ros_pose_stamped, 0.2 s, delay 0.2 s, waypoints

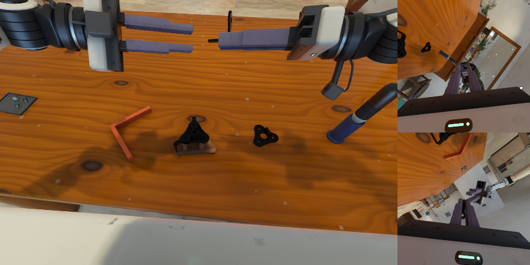R 476 -26 263, 20 96 -18, -70 26 67, 10. L 474 51 265, 21 -96 -18, 68 1 73, 22. Base. Head 4 57. Camera 140 5 455, 54 3 -84, 6 -100 0
right_pose: {position: {x: 0.4758, y: -0.0259, z: 0.2629}, orientation: {x: -0.237, y: 0.730, z: 0.559, w: 0.315}}
right_gripper: {position: 0.0097}
left_pose: {position: {x: 0.4743, y: 0.0507, z: 0.2652}, orientation: {x: 0.682, y: 0.351, z: -0.166, w: 0.619}}
left_gripper: {position: 0.0216}
base: {forward: 0.0000, left: 0.0000, turn_left: 0.000}
head: {pan: 0.064, tilt: 0.994}

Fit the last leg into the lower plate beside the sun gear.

right_pose: {position: {x: 0.4484, y: -0.0677, z: 0.2429}, orientation: {x: -0.294, y: 0.785, z: 0.465, w: 0.283}}
right_gripper: {position: 0.0002}
left_pose: {position: {x: 0.4591, y: 0.1299, z: 0.2752}, orientation: {x: 0.767, y: 0.299, z: -0.097, w: 0.560}}
base: {forward: 0.0003, left: 0.0000, turn_left: 0.000}
head: {pan: 0.063, tilt: 0.986}
